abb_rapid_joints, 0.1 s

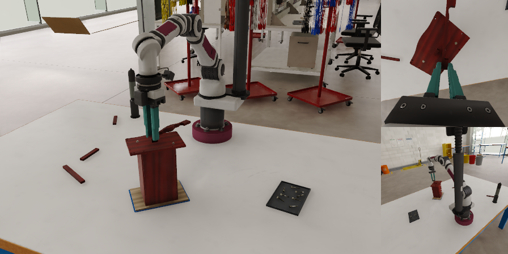R joints -1 43 56 -30 97 -9, 509 7 230, 0 0 -100, 33 94 0, 16. Camera 1274 463 649, -83 -37 -41, -40 92 -2
MoveAbsJ [-0.9,43.3,55.9,-29.6,97.0,-9.3], vmax, fine, tool0;
g_MoveTo 15.7;

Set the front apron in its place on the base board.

MoveAbsJ [-0.8,43.4,55.5,-29.6,97.5,-9.6], vmax, fine, tool0;
g_MoveTo 0.0;
